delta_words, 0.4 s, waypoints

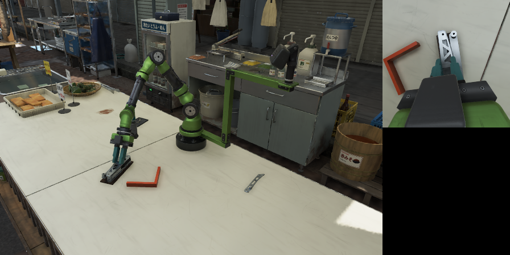R -331 725 1098, -16 83 -54, -95 2 31, 23. Camera 785, 0 45 89, 100 -1 0

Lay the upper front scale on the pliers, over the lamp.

R down 4 near 1 tipleft 1 close 6
